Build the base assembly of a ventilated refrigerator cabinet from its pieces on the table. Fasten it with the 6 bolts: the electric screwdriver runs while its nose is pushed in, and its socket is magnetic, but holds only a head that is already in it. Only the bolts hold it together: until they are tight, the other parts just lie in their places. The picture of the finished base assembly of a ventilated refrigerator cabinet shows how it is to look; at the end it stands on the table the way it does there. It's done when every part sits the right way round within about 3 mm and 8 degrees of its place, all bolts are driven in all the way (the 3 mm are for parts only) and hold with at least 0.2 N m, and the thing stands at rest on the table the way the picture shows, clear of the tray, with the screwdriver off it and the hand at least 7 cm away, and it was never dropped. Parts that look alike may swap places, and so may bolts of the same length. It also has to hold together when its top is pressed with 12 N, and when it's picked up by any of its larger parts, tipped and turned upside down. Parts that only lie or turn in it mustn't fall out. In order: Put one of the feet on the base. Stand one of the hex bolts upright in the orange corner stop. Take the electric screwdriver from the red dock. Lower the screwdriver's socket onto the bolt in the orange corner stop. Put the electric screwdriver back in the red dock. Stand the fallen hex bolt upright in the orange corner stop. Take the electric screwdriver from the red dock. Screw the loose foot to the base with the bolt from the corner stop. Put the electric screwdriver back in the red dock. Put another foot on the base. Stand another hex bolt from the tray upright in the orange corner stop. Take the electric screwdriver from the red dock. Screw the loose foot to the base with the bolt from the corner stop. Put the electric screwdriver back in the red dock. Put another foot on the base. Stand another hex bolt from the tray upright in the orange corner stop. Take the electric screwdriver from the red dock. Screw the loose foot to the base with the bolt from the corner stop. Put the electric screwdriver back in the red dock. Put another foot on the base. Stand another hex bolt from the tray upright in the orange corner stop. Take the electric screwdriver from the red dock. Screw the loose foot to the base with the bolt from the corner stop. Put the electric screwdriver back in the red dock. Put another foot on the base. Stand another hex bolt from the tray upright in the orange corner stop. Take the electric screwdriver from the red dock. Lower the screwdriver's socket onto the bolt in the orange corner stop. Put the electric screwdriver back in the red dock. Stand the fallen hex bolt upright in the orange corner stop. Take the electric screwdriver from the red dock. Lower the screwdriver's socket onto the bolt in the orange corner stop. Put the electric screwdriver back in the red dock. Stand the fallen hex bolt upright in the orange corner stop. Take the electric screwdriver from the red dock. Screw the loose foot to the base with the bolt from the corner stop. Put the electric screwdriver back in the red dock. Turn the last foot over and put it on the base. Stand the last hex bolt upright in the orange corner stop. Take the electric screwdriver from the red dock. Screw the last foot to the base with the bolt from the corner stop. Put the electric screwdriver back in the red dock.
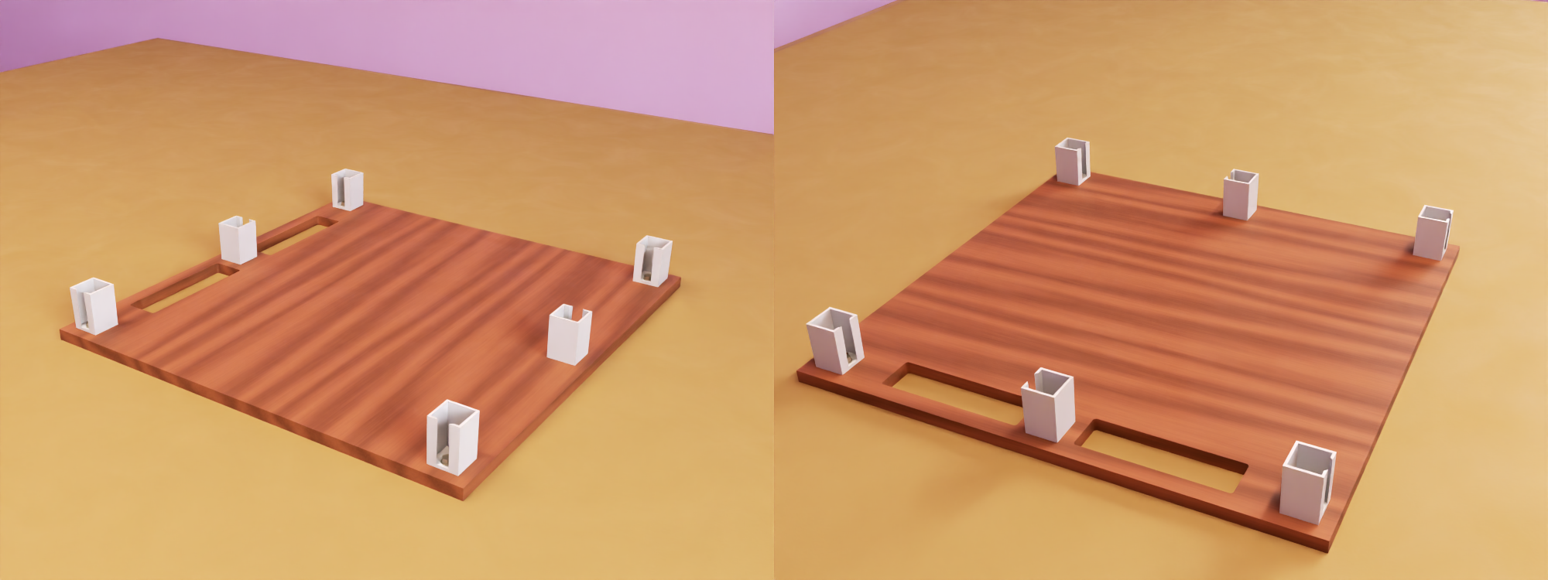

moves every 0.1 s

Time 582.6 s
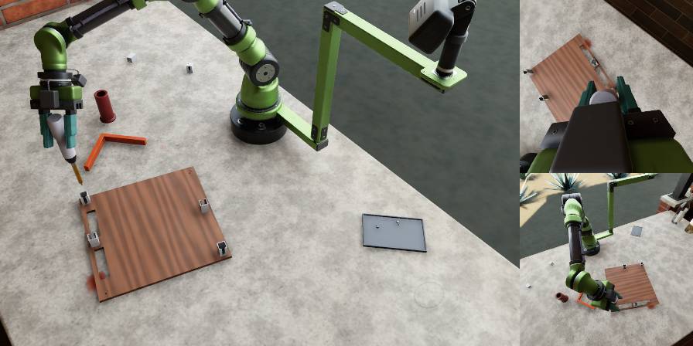C547 R387688442498581442400500504039e458622505

R498511490500500500500
R499508497
R500504500
hold
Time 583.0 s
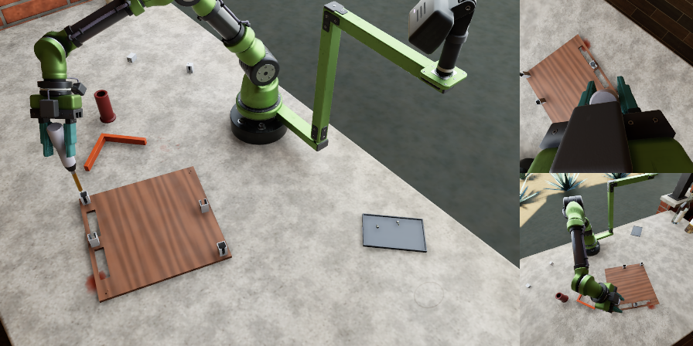C547 R386691440497581442400500505039e456624504

hold
hold
hold
hold
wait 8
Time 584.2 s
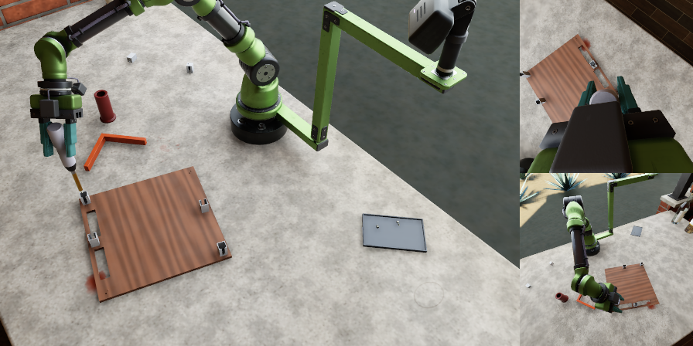C547 R386691440497581442400500505039e456624504

hold
hold
hold
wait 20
R500500501
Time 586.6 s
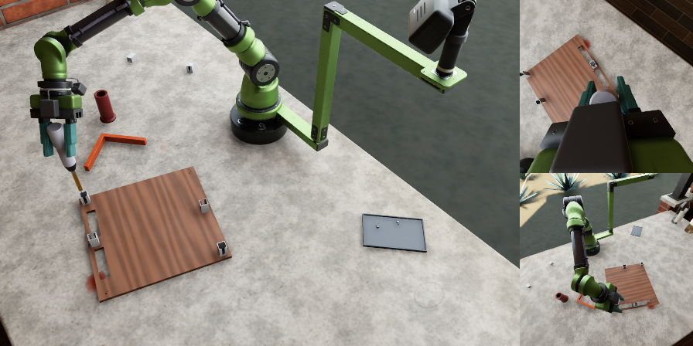C547 R386691440497581442400500505039e456624504

R500502501
R500504500
R501507500
R501509500
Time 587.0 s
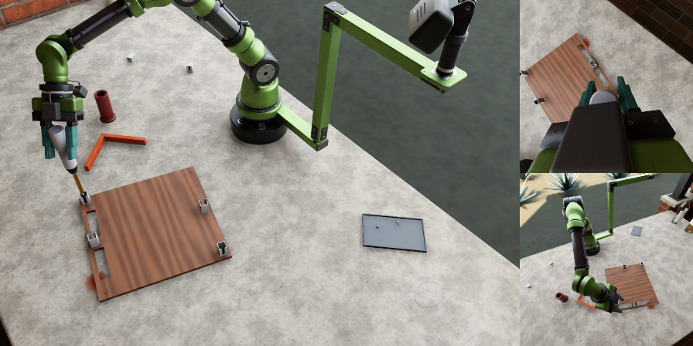C547 R387694440497582442400500505039e456624504

R500511501
R500511501
R500511500
R500510500
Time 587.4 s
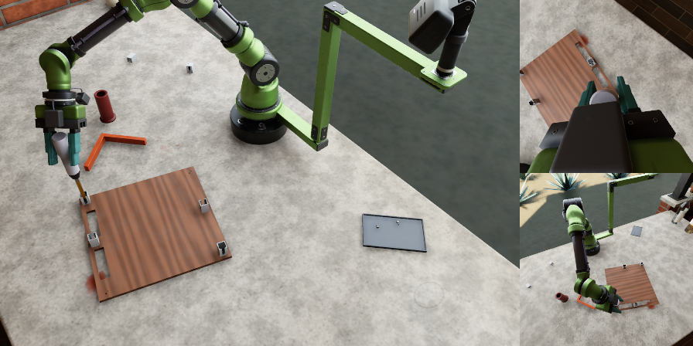C547 R387699440497581442400500504039e455625503

R500508500
R500505501
R500504501
R500503500
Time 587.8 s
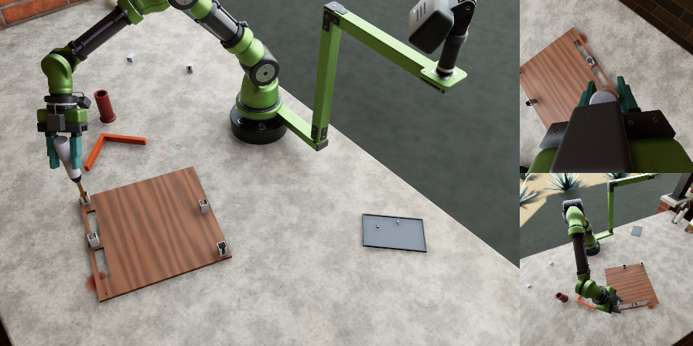C547 R387702441497581442400500505039e454626503

R500503500
R500502500
R500501500
R500500500
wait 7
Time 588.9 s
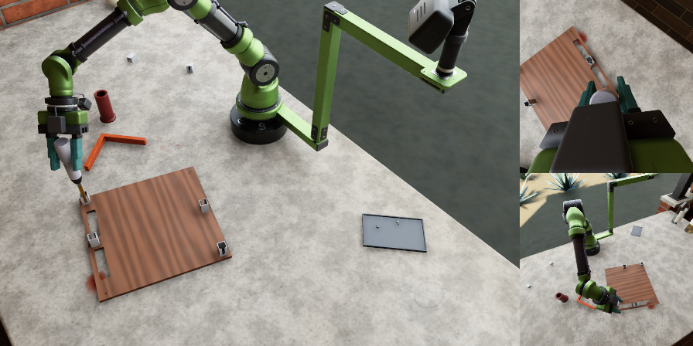C547 R387702440497582442400500505039e453626503

hold
hold
hold
hold
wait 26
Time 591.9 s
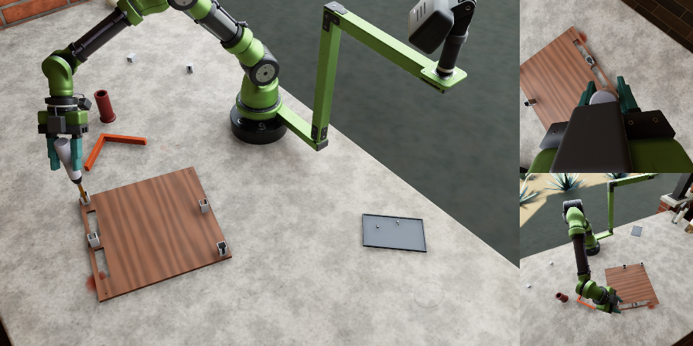C547 R387702440497582442400500505039e453626503

hold
R500500500
R500501500
R500502500
R500503500
R500504500
R500505500
hold
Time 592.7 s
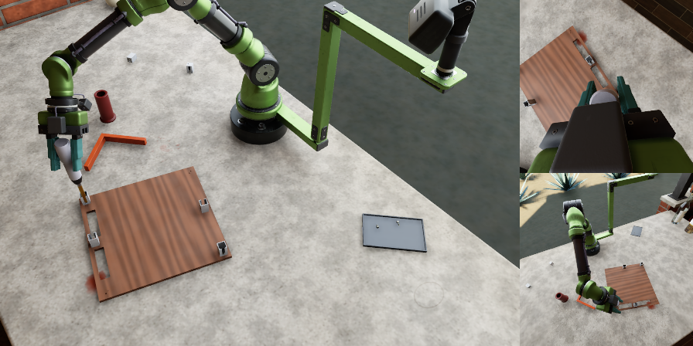C547 R387703440497582442400500505039e453626503

R500504500
R500504500
hold
R500504500
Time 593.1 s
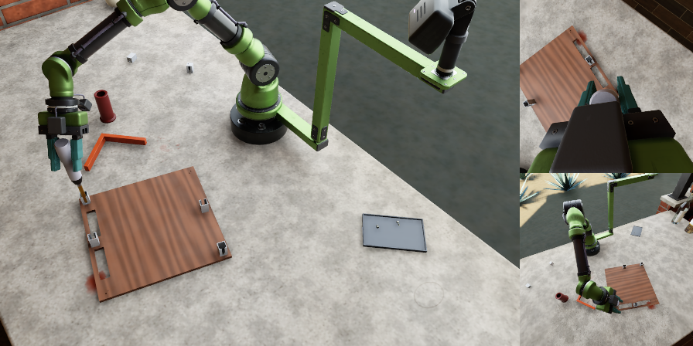C547 R387703440497582442400500505039e453626503

hold
R500505500
hold
hold
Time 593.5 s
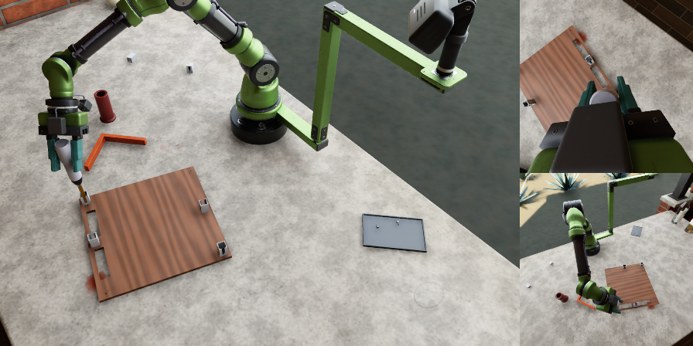C547 R387704440497582442400500505039e453626503

hold
hold
hold
R500505500
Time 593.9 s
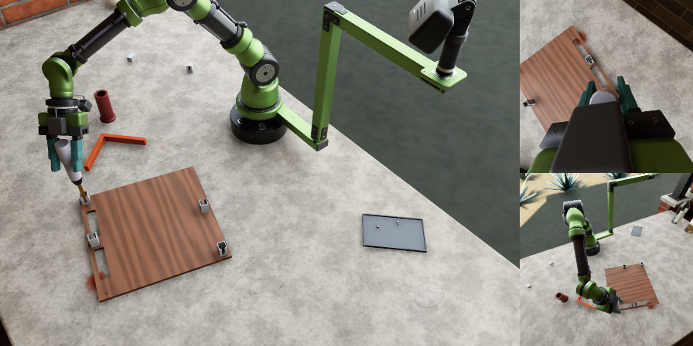C547 R387704440497582442400500505039e453626503

hold
hold
hold
hold
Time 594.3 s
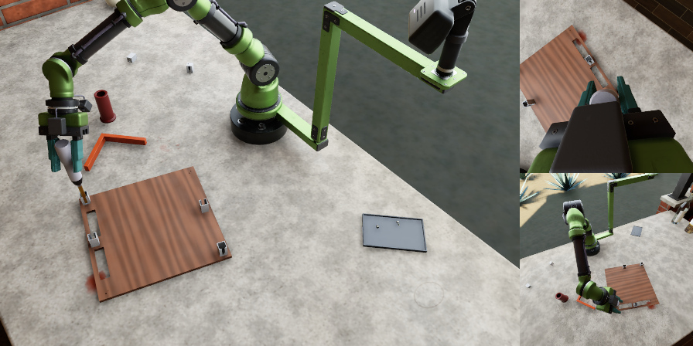C547 R387704440497582442400500505039e453626503

R500505500
hold
hold
hold
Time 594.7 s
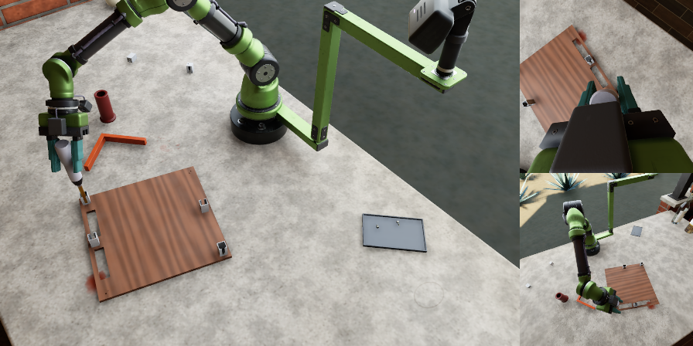C547 R386704440497582442400500505039e453626503

hold
hold
hold
hold
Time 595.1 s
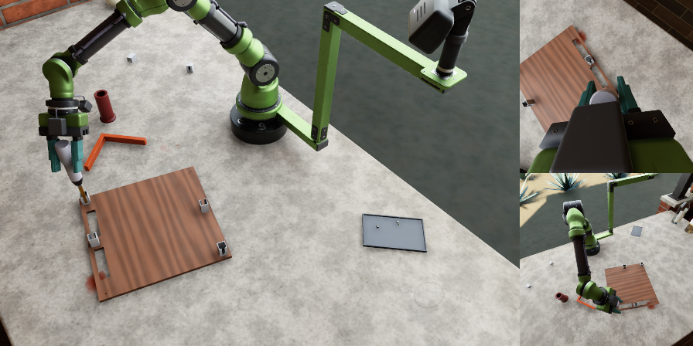C547 R387704440497582442400500505039e453626503

hold
hold
R500504500
hold
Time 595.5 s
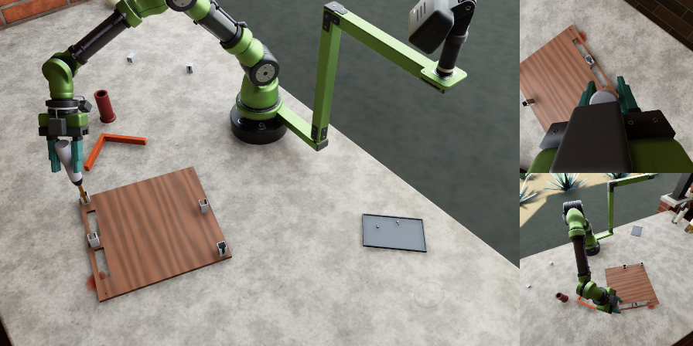C547 R387704440498582442400500504039e453626503

hold
R500503500
R500501500
R500499501499500500500
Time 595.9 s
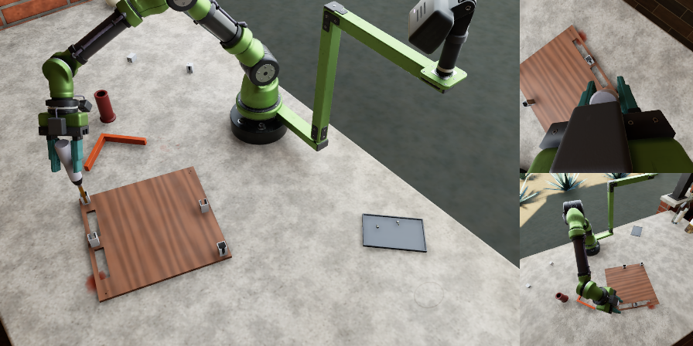C547 R387704440497582442400500504039e453626503

R500499503497500500500
R500498506495500500500
R500498509493500501500
R500498512491500501500
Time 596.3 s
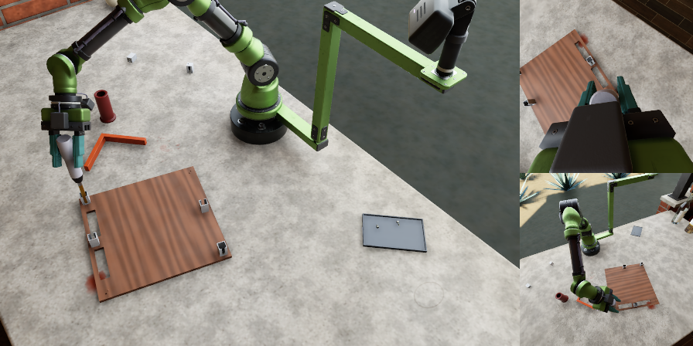C547 R387703444497576435400500504039e453625507

R500499513490500500500
R500500513490500500500
R500500513491500500500
R500500512492500500500
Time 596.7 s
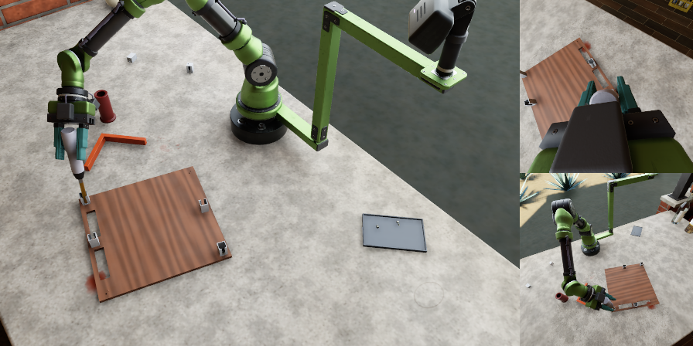C547 R387703449497565424400501504039e451625514

R500500510494500500500
R500500508495500500500
R500500506496500500500
R500500505498500500500
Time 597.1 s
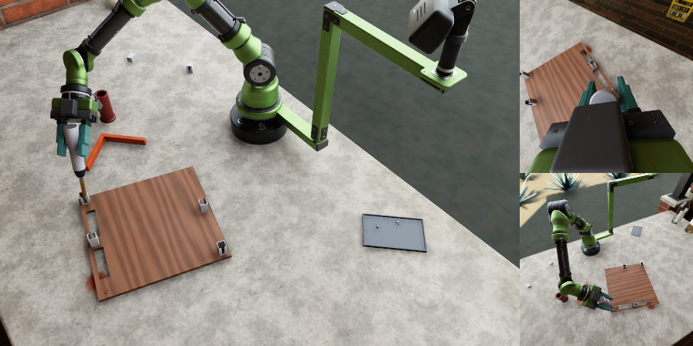C547 R387703452497559419400501504039e450626517

R501500504498500500500
hold
hold
R500499501
